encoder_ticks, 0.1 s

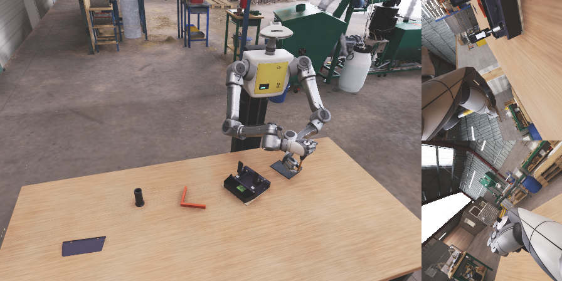R joints 39 21 -11 89 89 -46 43, 746 -32 1084, -15 99 1, 99 15 3, 0, tips 22 62 116, 22 39 76, 6 38 75, -10 34 69. L joints 51 14 -72 73 -34 -45 15, 762 -99 912, 94 25 -24, -27 96 -3, 0, tips 19 -45 122, 20 -56 123, 7 -49 68, -11 -46 61. Torso joints 732. Base. Camera 1684 -879 1892, -78 24 -58, 27 96 4
2492,2283,1928,3063,3061,1520,2533,0,22,62,116,22,39,76,6,38,75,-10,34,69,2630,2203,1231,2884,1665,1535,2224,0,19,-45,122,20,-56,123,7,-49,68,-11,-46,61,732,0,0,2048

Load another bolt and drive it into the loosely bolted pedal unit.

2493,2284,1925,3065,3056,1520,2539,0,23,69,112,23,47,61,6,46,64,-11,44,59,2635,2224,1222,2897,1663,1565,2235,1,17,-49,120,20,-52,121,7,-48,68,-11,-46,60,731,0,0,2048
